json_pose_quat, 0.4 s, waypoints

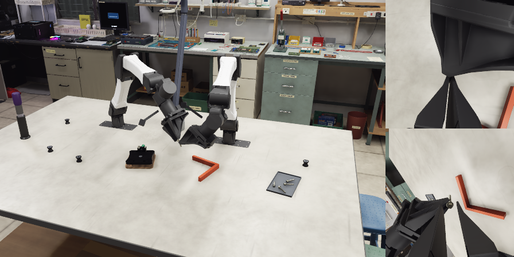R 404 170 161, 25 65 -72, -33 -64 -69, 22. L 409 194 150, 24 -60 -76, -93 8 -36, 4. Camera 1578 656 777, -86 -30 -41, -33 94 -1
{"right": {"position": [0.404, 0.170, 0.161], "rotation": [0.372, -0.904, 0.203, -0.053], "gripper": 0.022}, "left": {"position": [0.409, 0.194, 0.150], "rotation": [0.099, 0.592, -0.729, 0.329], "gripper": 0.004}}

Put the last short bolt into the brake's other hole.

{"right": {"position": [0.404, 0.171, 0.161], "gripper": 0.016}, "left": {"position": [0.408, 0.194, 0.150], "rotation": [0.098, 0.593, -0.729, 0.329], "gripper": 0.000}}
